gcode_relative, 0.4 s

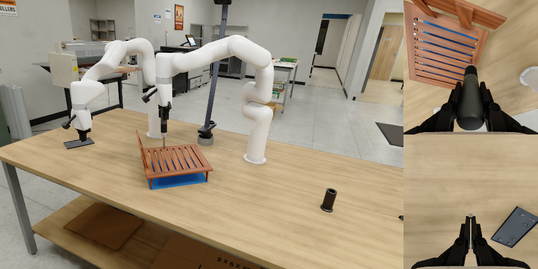R 492 -487 110, 8 0 -100, 2 -100 0, 2. L 340 -90 268, 1 0 -100, -50 -87 0, 32. Camera 1315 540 646, -85 -37 -38, -42 91 5

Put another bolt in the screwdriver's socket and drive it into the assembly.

T1 G91 G1 X23.5 Y46.7 Z6.7 A0.5 B-8.0 C31.6 S0.0
T2 G91 G1 X-0.8 Y0.1 Z-0.9 A0.0 B0.0 C0.0 S0.0
